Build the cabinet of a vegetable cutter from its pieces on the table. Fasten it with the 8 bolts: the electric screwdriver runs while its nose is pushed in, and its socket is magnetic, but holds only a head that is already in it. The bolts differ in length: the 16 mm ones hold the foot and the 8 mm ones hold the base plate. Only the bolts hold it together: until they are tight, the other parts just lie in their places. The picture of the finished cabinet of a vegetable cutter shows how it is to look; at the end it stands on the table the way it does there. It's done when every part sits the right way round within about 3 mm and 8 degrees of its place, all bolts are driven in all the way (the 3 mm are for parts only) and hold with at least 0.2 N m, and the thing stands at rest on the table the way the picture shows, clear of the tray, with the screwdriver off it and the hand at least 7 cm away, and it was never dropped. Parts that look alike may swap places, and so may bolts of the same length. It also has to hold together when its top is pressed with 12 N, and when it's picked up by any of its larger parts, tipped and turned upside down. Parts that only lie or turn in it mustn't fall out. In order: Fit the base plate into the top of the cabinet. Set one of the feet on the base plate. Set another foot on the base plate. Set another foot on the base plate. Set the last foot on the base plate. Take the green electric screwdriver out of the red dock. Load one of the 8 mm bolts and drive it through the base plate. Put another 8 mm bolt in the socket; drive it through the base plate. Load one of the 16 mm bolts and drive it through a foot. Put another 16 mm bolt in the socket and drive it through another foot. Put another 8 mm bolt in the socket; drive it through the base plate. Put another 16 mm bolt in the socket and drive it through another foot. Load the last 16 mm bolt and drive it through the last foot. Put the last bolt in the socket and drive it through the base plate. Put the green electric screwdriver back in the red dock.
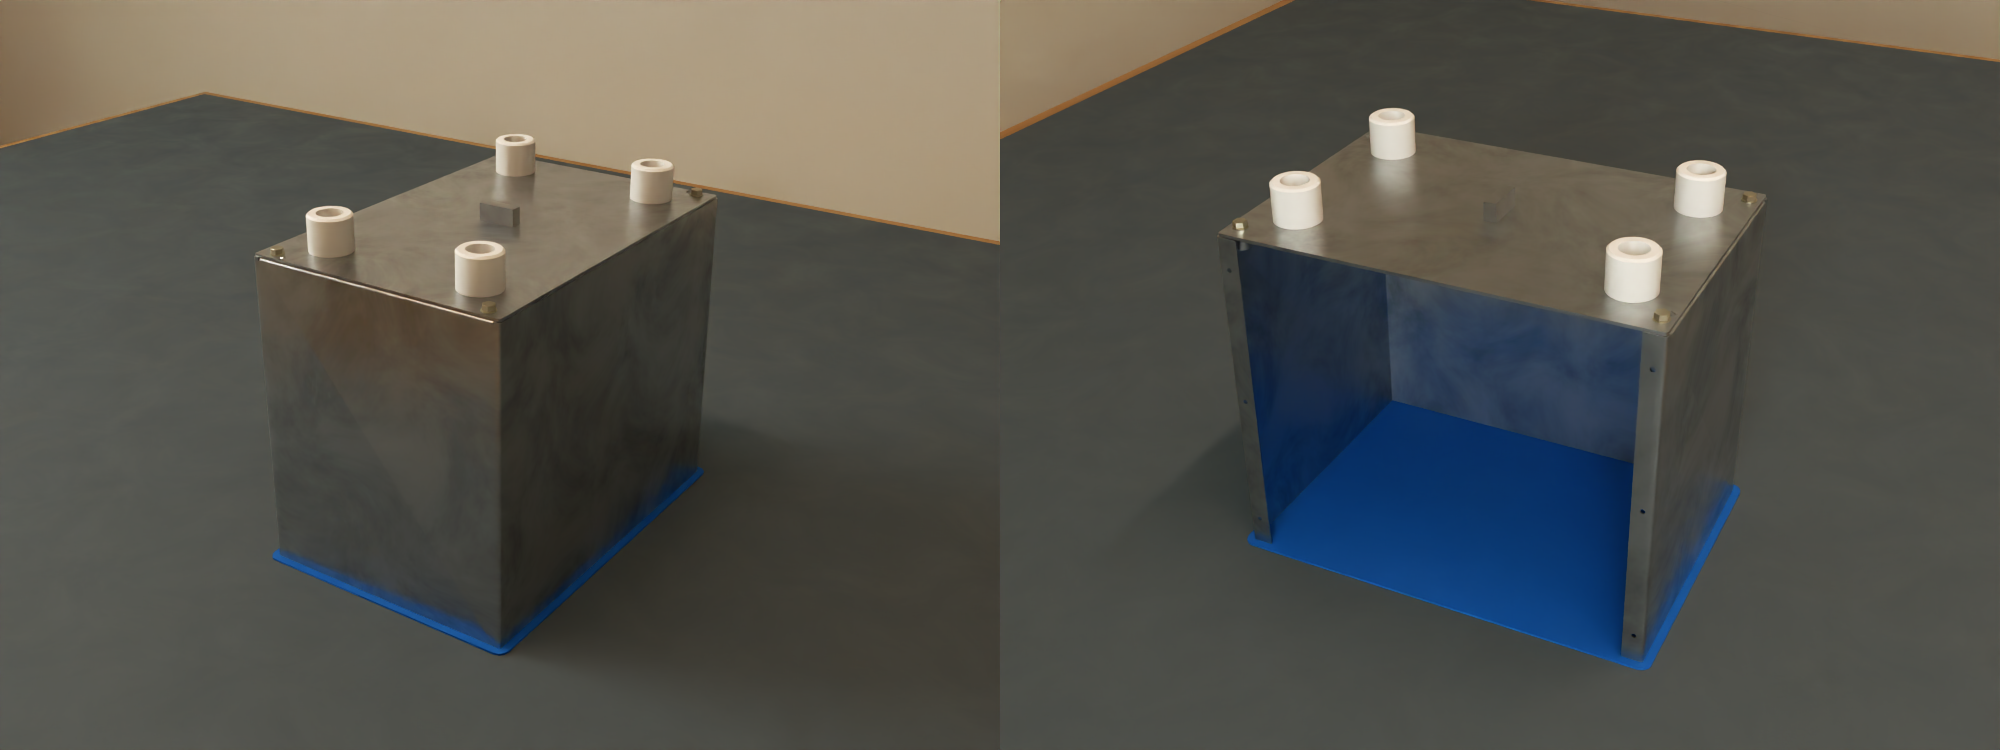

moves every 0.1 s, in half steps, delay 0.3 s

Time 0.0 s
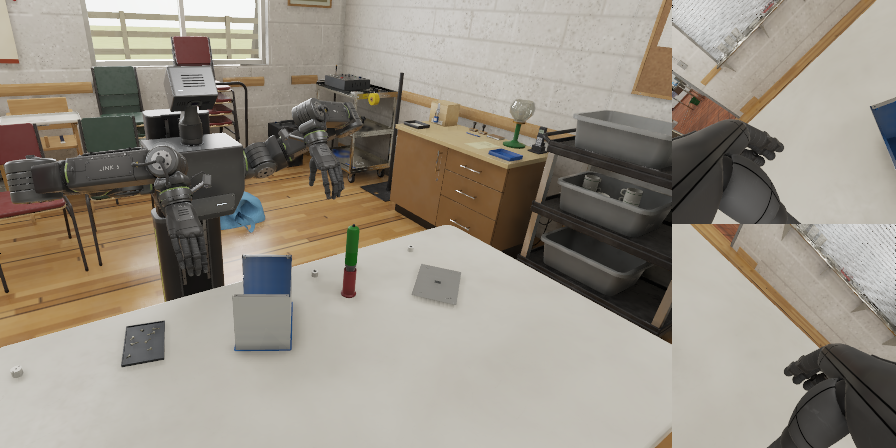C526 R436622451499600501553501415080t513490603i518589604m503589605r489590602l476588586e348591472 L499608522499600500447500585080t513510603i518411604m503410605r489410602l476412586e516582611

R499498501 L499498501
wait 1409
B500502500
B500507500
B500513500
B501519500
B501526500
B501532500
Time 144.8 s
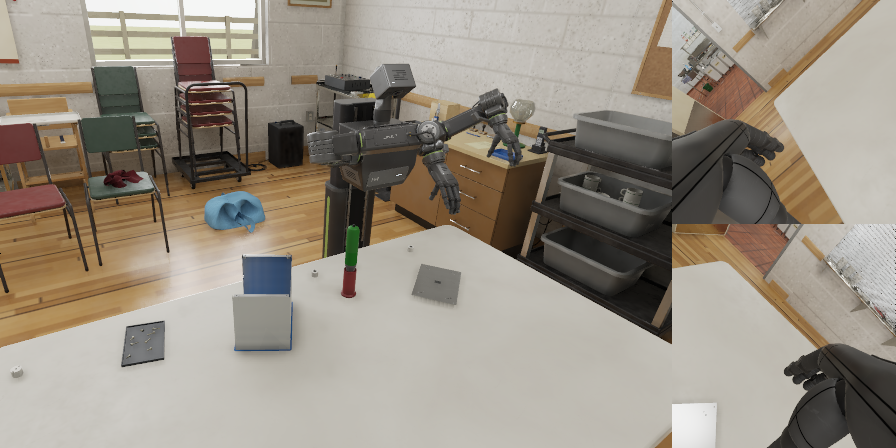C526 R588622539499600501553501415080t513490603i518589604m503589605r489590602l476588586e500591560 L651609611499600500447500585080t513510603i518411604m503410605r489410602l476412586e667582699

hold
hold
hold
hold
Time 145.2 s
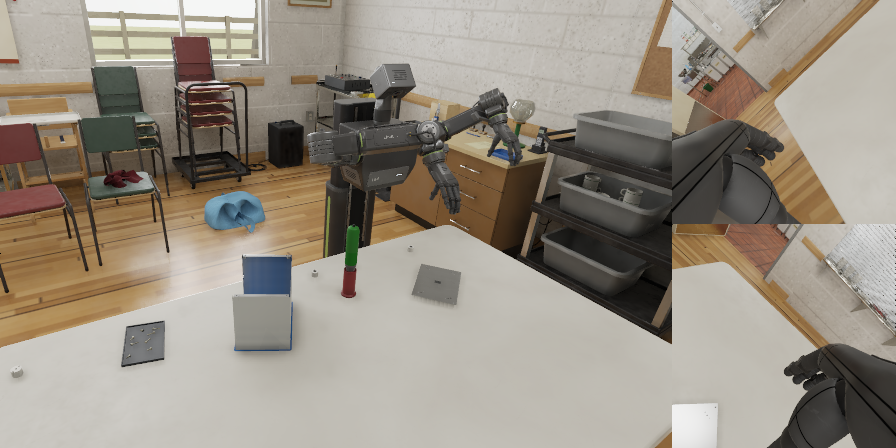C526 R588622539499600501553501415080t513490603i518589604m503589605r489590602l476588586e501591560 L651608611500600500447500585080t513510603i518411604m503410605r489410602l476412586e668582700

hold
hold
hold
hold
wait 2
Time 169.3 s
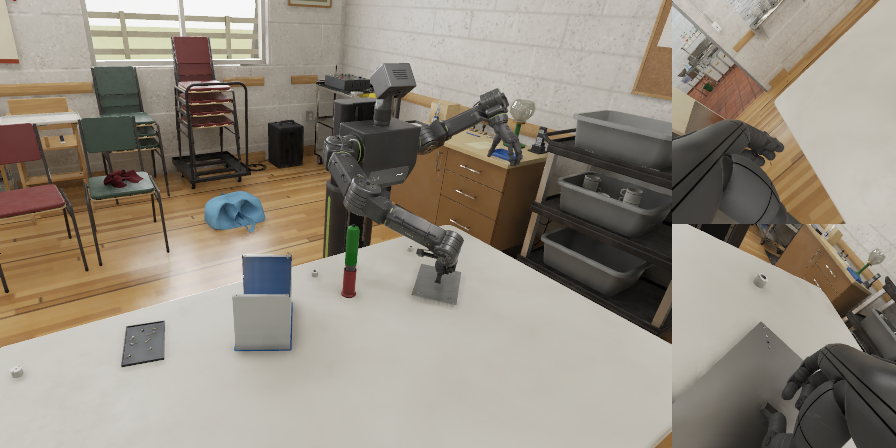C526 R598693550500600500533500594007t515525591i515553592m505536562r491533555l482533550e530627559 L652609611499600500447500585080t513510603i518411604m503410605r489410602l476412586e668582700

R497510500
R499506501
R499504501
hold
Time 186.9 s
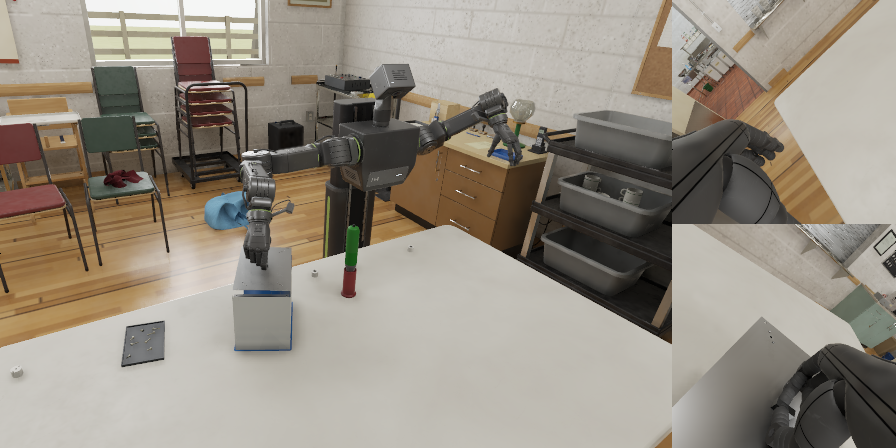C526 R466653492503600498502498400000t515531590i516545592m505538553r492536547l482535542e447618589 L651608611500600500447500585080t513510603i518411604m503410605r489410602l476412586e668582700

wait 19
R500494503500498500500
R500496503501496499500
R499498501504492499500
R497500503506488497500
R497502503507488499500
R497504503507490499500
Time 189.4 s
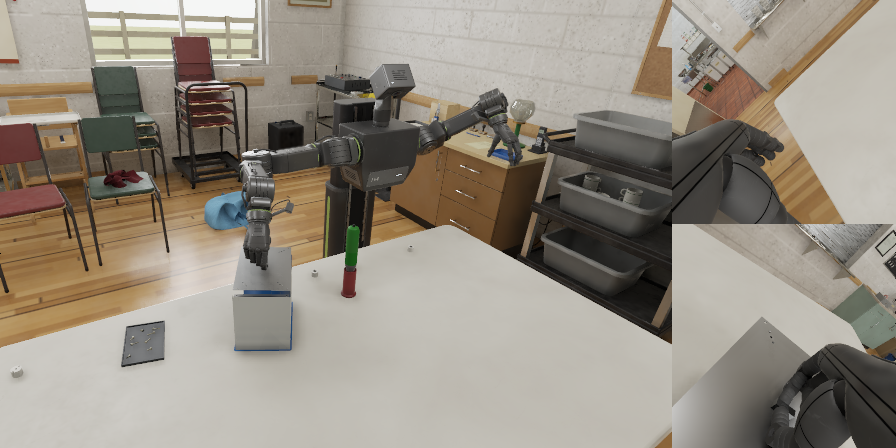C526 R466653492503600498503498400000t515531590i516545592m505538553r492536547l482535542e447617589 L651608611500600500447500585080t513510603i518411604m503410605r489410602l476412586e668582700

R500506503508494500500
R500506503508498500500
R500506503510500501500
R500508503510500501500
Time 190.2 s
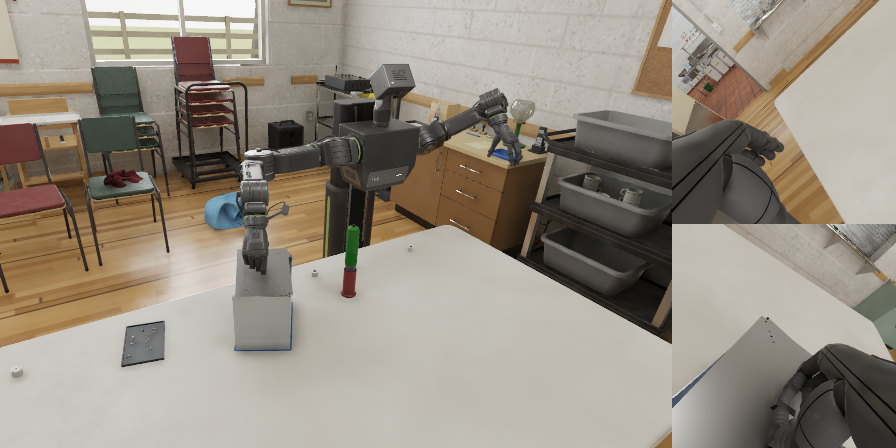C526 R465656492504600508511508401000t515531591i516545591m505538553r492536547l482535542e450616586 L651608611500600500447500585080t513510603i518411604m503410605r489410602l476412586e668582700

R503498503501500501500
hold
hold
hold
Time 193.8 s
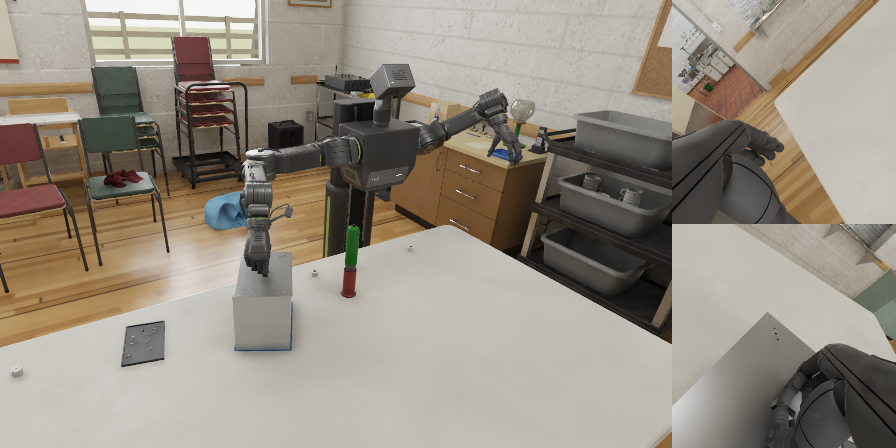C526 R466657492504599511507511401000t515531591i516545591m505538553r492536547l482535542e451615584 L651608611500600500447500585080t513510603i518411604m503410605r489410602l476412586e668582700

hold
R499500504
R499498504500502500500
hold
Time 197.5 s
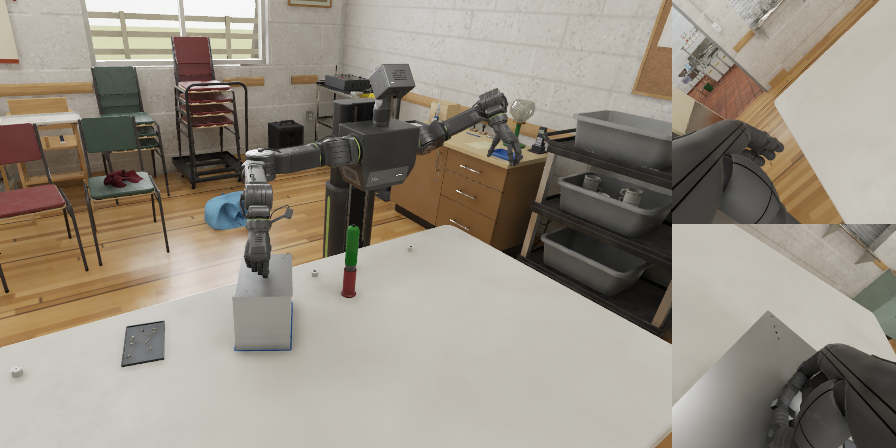C526 R466658492504599511506510401000t515531591i516545591m505538553r492536547l482535542e451615584 L651608611500600500447500585080t513510603i518411604m503410605r489410602l476412586e668582700

R501496504477500497500
R500496503477500497500
R500496503477500497500
R500494503479500499500
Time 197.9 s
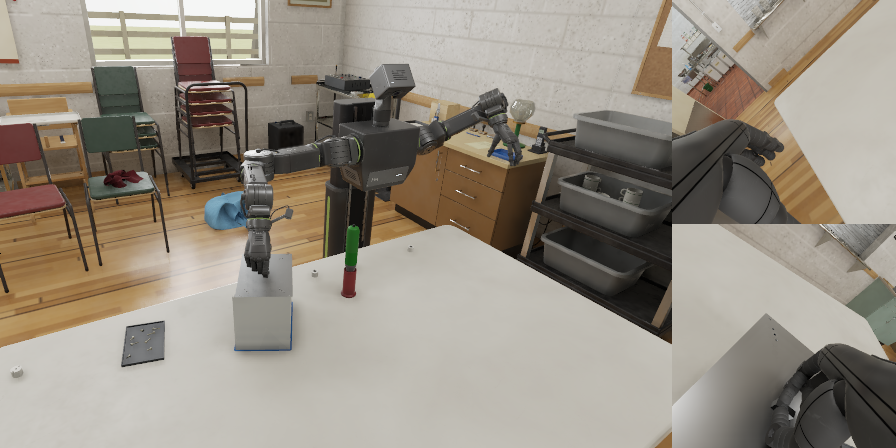C526 R466658492504600504506503400000t515531591i516545591m505538553r492536547l482535542e449617587 L651608611500600500447500585080t513510603i518411604m503410605r489410602l476412586e668582700

R500494503480500497500
R500494503483500497500
R500492503486500497500
R499492504490500499500
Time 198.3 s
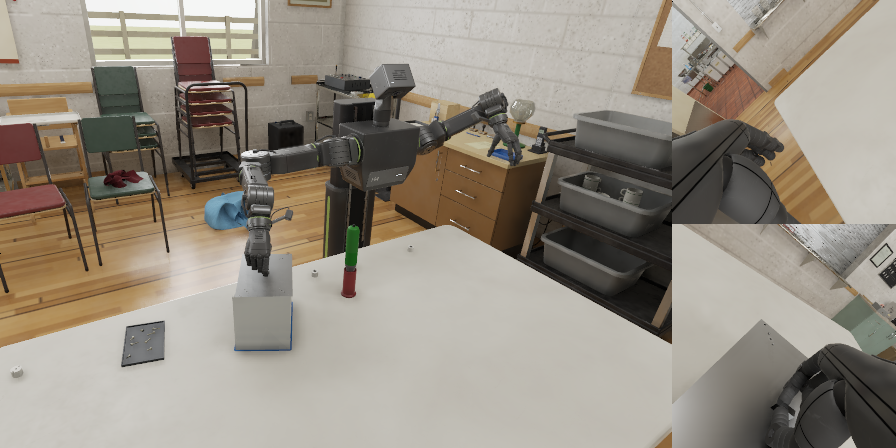C526 R466658491505600492506492401000t515531591i516545591m505538553r492536547l482535542e446619592 L651608611500600500447500585080t513510603i518411604m503410605r489410602l476412586e668582700

R500494503494500500500
hold
hold
hold
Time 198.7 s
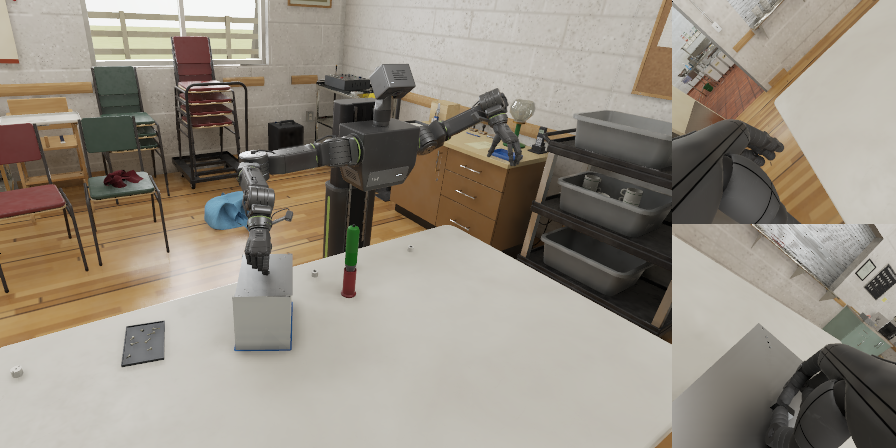C526 R467657491506598483506482402000t515531591i516545592m505538553r492536547l482535542e444620595 L651608611500600500447500585080t513510603i518411604m503410605r489410602l476412586e668582700

hold
hold
hold
hold
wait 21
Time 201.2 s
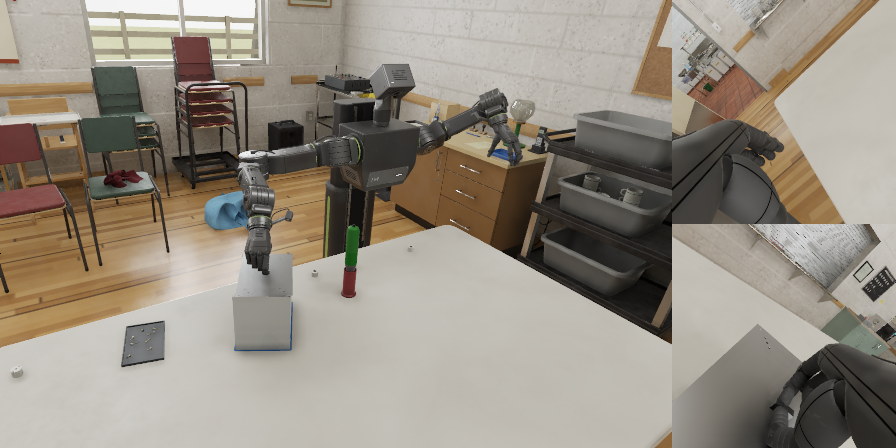C526 R467657491506598482506481402000t515531591i516545591m505538553r492536547l482535542e444620595 L651608611500600500447500585080t513510603i518411604m503410605r489410602l476412586e668582700

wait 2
R500494503
R499492504
R499488504503500500500
R500484503508500500500
R501478501516500501500
R501478501520500503500
R501476501520500503500
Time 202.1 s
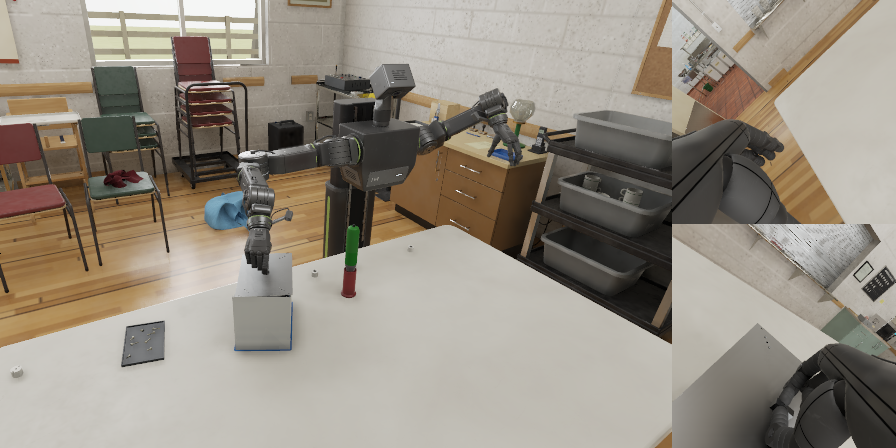C526 R466657491506598482506482402000t515531591i516545591m505538553r492536547l482535542e444620595 L651608611500600500447500585080t513510603i518411604m503410605r489410602l476412586e668582700

R500478503517502503500t502515490
R497484506513504501500
R497488506
hold
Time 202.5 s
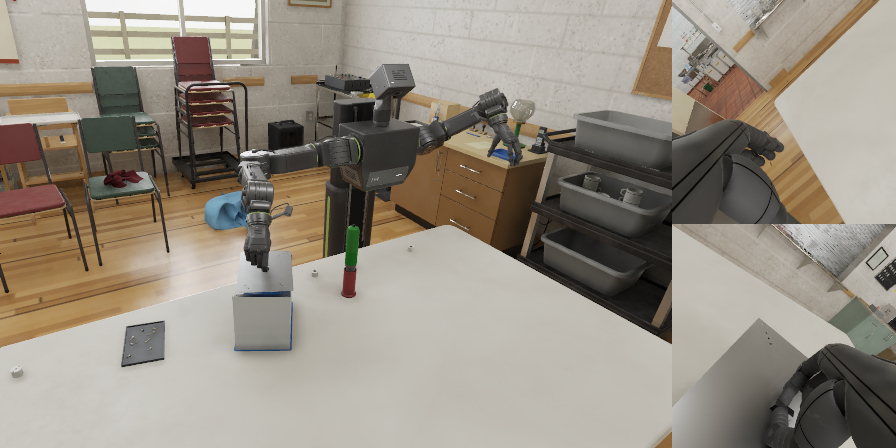C526 R466654491505600492506492401000t515531591i516545591m505538553r492536547l482535542e446618591 L651609611500600500447500585080t513510603i518411604m503410605r489410602l476412586e668582700

hold
hold
hold
hold
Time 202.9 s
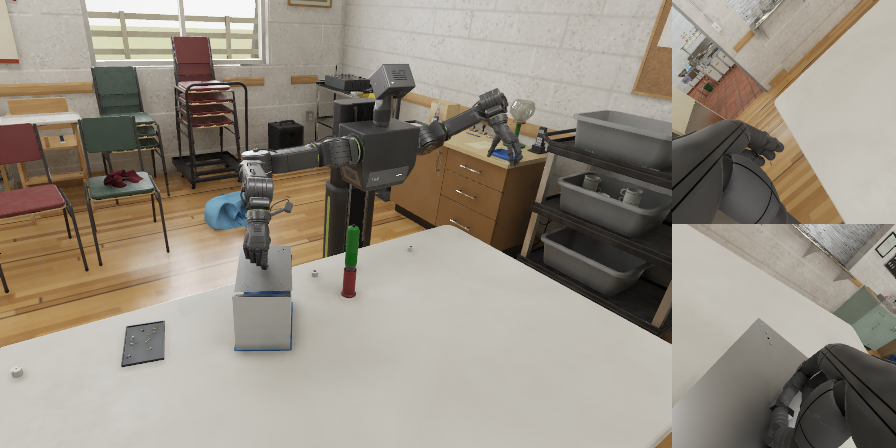C526 R466653492505600497504497400000t515531591i516545591m505538553r492536547l482535542e447617590 L651608611500600500447500585080t513510603i518411604m503410605r489410602l476412586e668582700

hold
hold
hold
hold
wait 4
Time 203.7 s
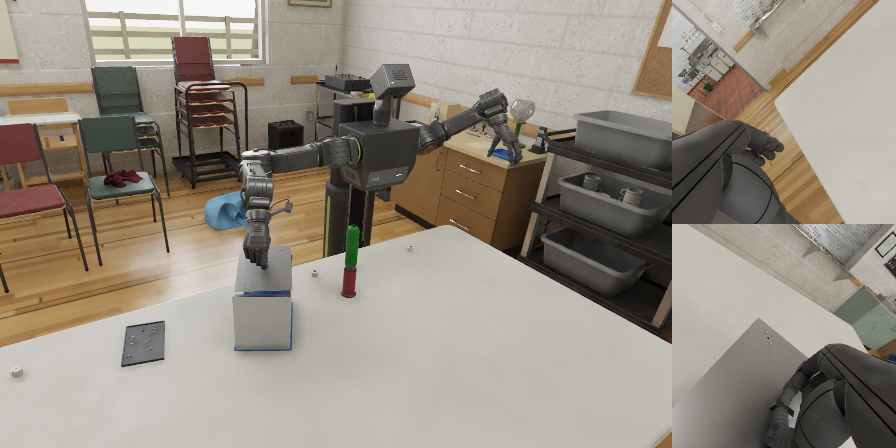C526 R466652492505600497504497400000t515531591i516545591m505538553r492536547l482535542e447617590 L651608611500600500447500585080t513510603i518411604m503410605r489410602l476412586e668582700

Ri503486490
hold
hold
hold
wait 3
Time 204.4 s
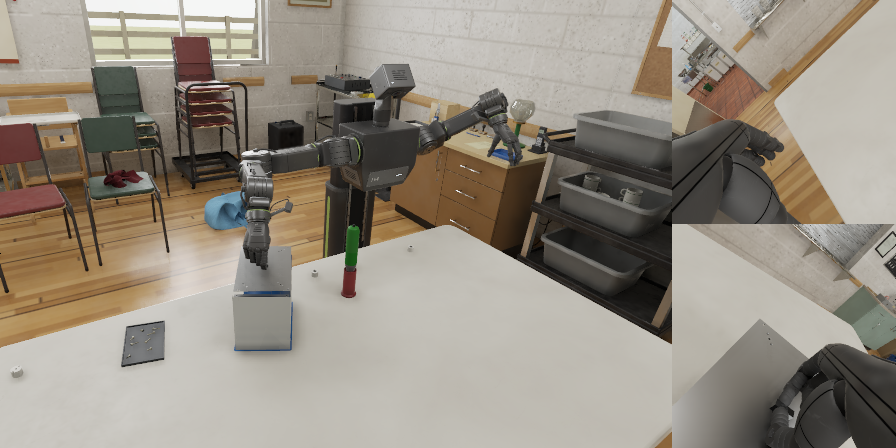C526 R466652492505600497504497400000t515531591i516545591m505538553r492536547l482535542e447617590 L651608611500600500447500585080t513510603i518411604m503410605r489410602l476412586e668582700

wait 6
Rt502516489
hold
hold
R500496503501498501500
R499498501504498501500
R497502500509496503500
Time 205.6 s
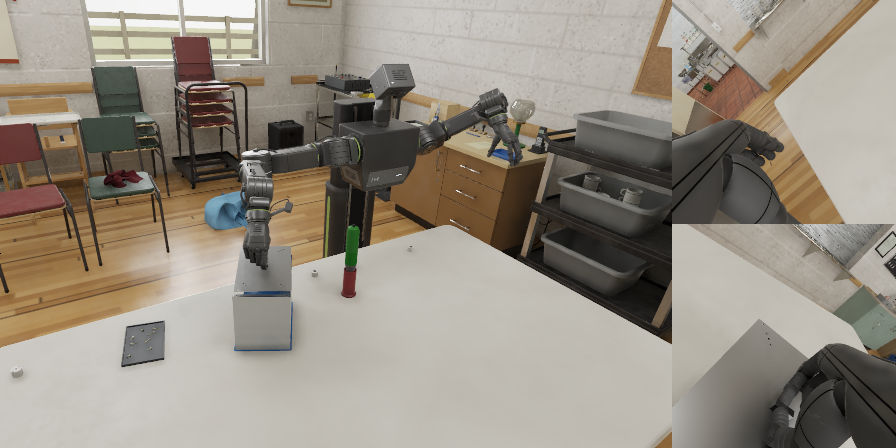C526 R466652492505600497504497400000t515531591i516545591m505538553r492536547l482535542e447617590 L651608611500600500447500585080t513510603i518411604m503410605r489410602l476412586e668582700

R497506500510496501500
R499508501510498501500
R499510501507500501500
R500508503507500501500
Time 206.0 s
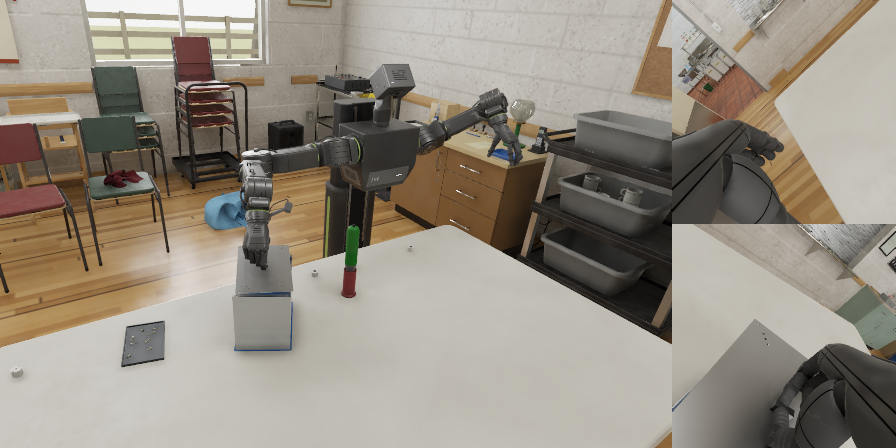C526 R465653492504600500505499400000t514531591i516545591m505538553r492536547l482535542e448617589 L651608611500600500447500585080t513510603i518411604m503410605r489410602l476412586e668582700

R501508504507500501500
R501506504507500501500
hold
hold
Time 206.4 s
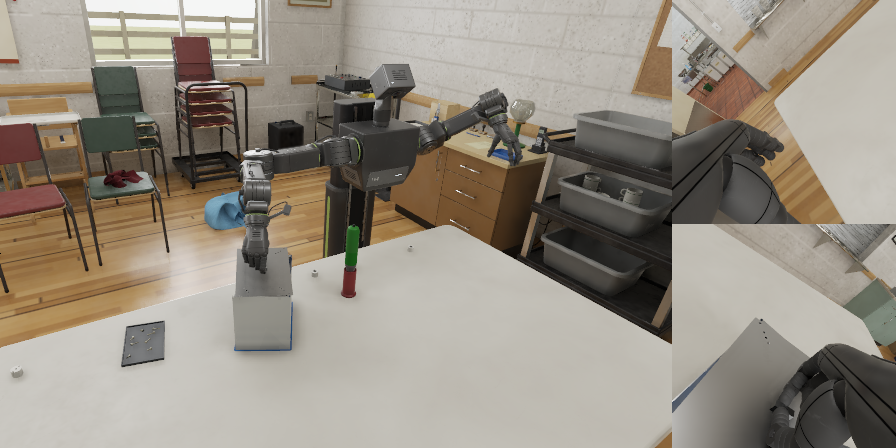C526 R465655492504600505506505400000t514531591i516545591m505538553r492536547l482535542e449616587 L651608611500600500447500585080t513510603i518411604m503410605r489410602l476412586e668582700

hold
hold
hold
hold
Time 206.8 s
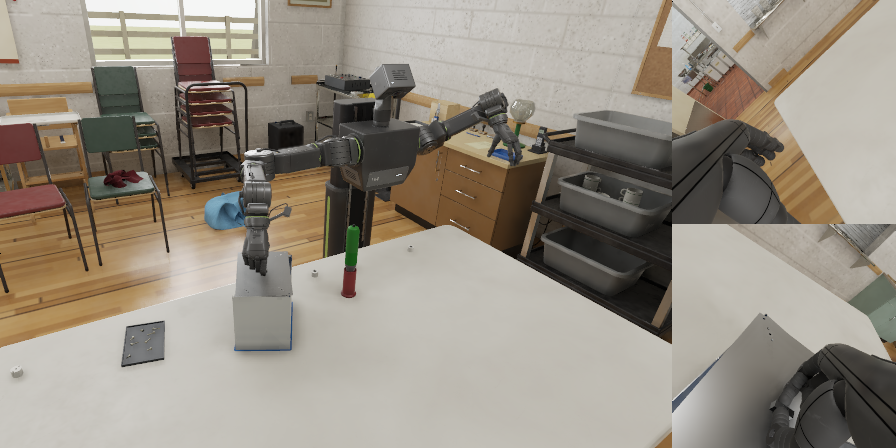C526 R465656492503600508506508400000t514531591i516545591m505538553r492536547l482535542e450616586 L651609611500600500447500585080t513510603i518411604m503410605r489410602l476412586e668582700

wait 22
R501496501
hold
R504498501501504501500
R506498503501506501500
R507496501501508501500
R508496500500510500500
R508496500500508500500
R507496501500506500500
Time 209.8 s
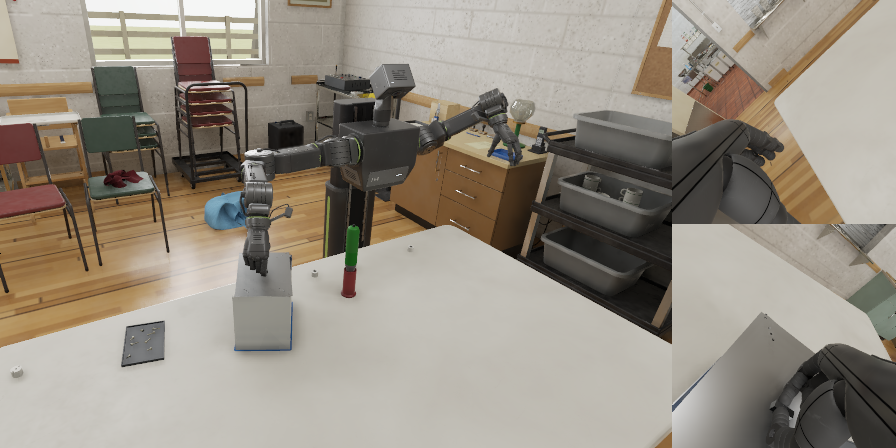C526 R466657492503600508504508400000t514531591i516545591m505538553r492536547l482535542e450616585 L651608611500600500447500585080t513510603i518411604m503410605r489410602l476412586e668582700

hold
R503498506
R501500504
R500500506503502500500
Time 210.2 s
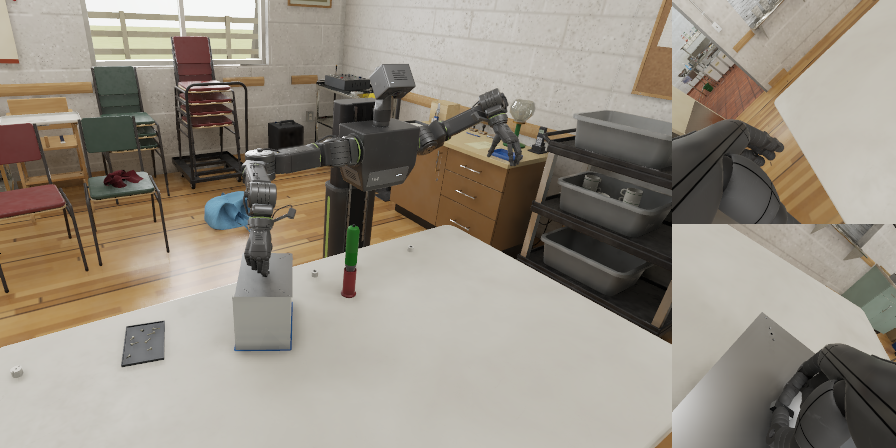C526 R467657491503600508500508400000t514531591i516545591m505538553r492536547l482535542e451616585 L651609611500600500447500585080t513510603i518411604m503410605r489410602l476412586e668582700

R499498504
hold
R497496503500502500500
R496496504
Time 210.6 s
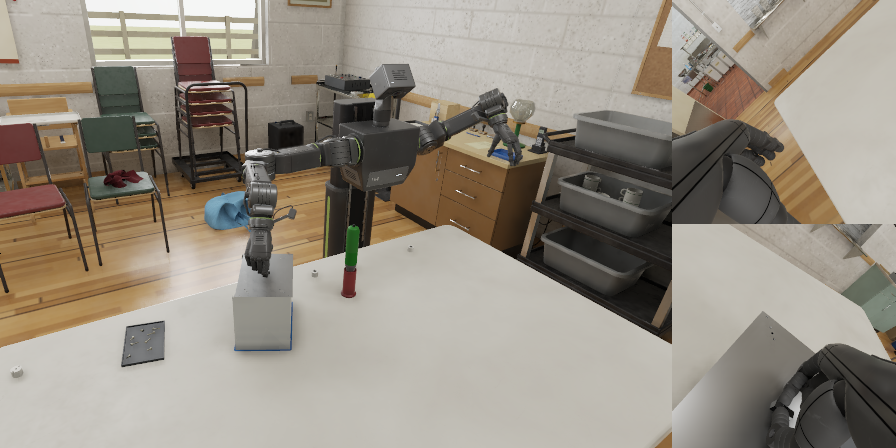C526 R467657491503600509499509400000t514531591i516545591m505538553r492536547l482535542e450616585 L651608611500600500447500585080t513510603i518411604m503410605r489410602l476412586e668582700

hold
hold
R500498503
R501498501500498500500t503516489
R504498501500496500500
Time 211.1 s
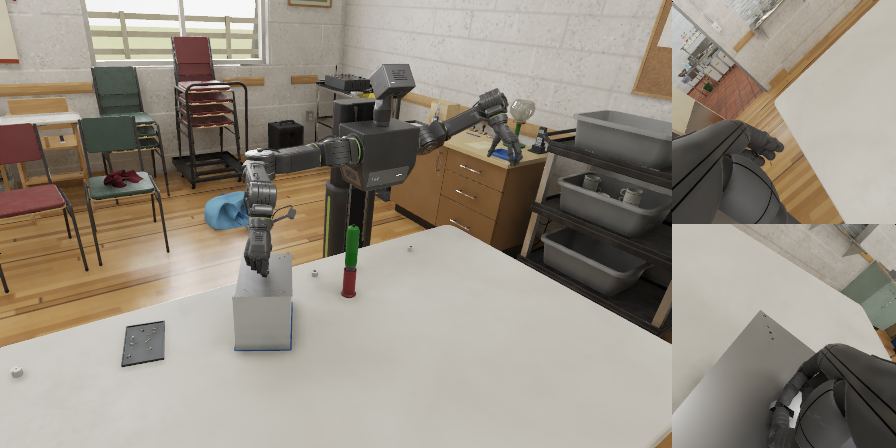C526 R466657492503600509498509400000t514531591i516545591m505538553r492536547l482535542e450616585 L651609611500600500447500585080t513510603i518411604m503410605r489410602l476412586e668582700

Ri503487490
R504498501500496500500
hold
hold
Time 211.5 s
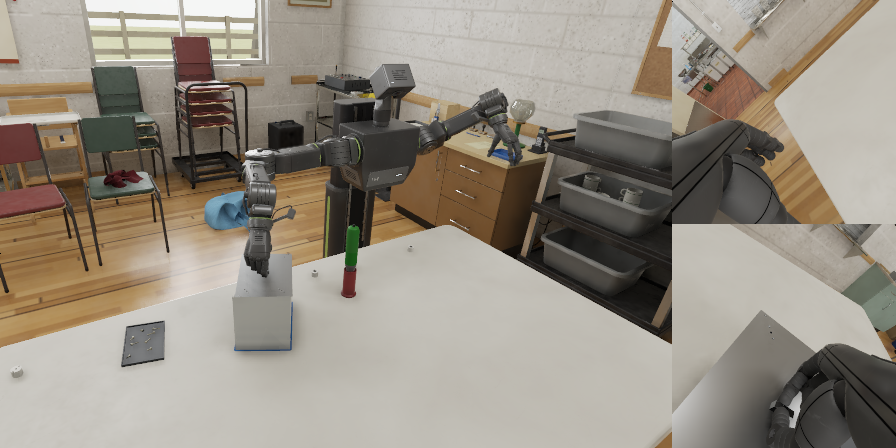C526 R466657492503600508499508400000t514531591i516545591m505538553r492536547l482535542e450616585 L651608611500600500447500585080t513510603i518411604m503410605r489410602l476412586e668582700

hold
hold
hold
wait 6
Ri503487491
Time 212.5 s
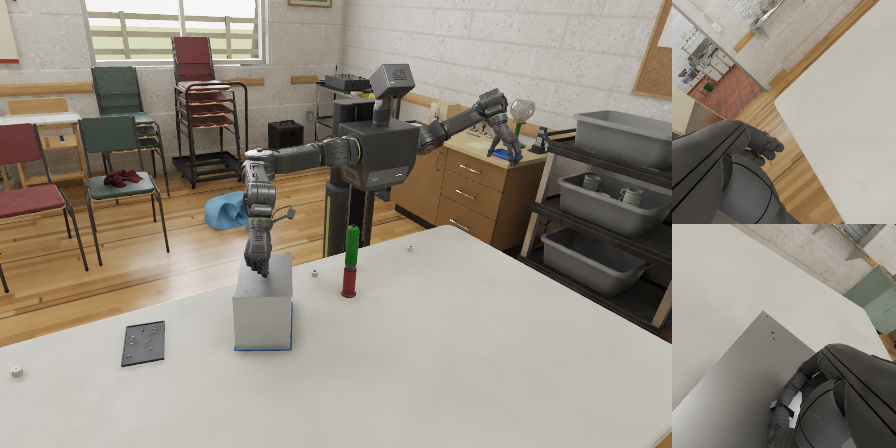C526 R467657492503600508501508400000t514531591i516545591m505538553r492536547l482535542e450616585 L651608611500600500447500585080t513510603i518411604m503410605r489410602l476412586e668582700

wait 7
R503498503499500501500
R503498503494500500500
R501496501490500499500
R500496503484500499500t504516489
R500496503479500499500
R500496503476502499500
R500496503500500500500
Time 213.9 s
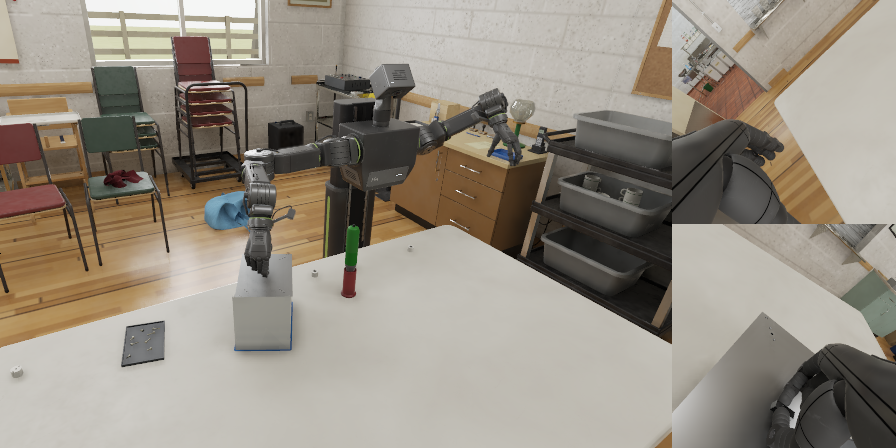C526 R467657492503600505501505400000t514531591i516545591m505538553r492536547l482535542e450616586 L651608611500600500447500585080t513510603i518411604m503410605r489410602l476412586e668582700

hold
hold
hold
hold
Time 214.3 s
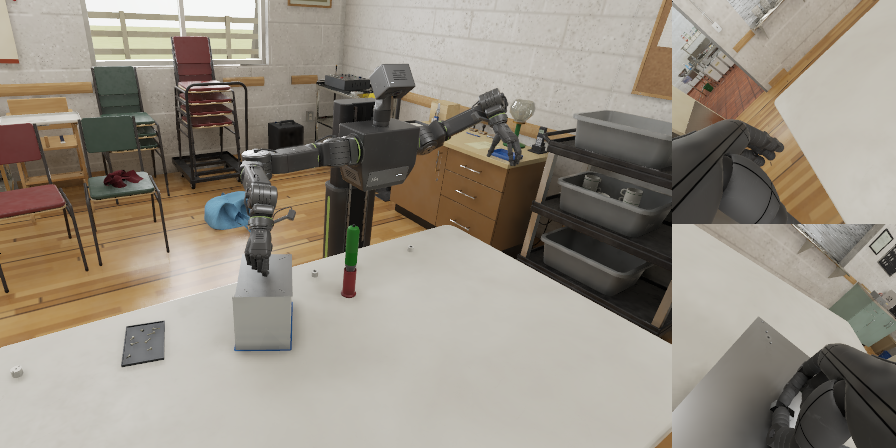C526 R466657491504600498501498400000t514531590i516545592m505538553r492536547l482535542e447618590 L651608611500600500447500585080t513510603i518411604m503410605r489410602l476412586e668582700

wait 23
R500496503497500500500
R500496503493500499500
R500496503487500499500
R500496503482500499500
